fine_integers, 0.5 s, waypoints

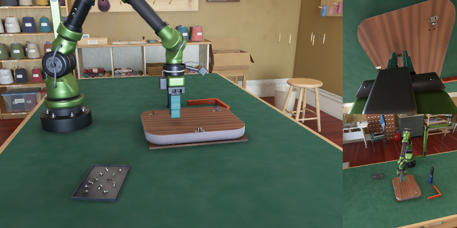R 357 -163 72, 0 0 -100, 3 100 0, 19. Camera 200 -1078 375, 15 94 -32, 99 -16 -1
35699,-16323,7168,406,31401,1,1887

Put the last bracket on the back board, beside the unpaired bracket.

32247,-10329,11167,59,31422,-9,1676
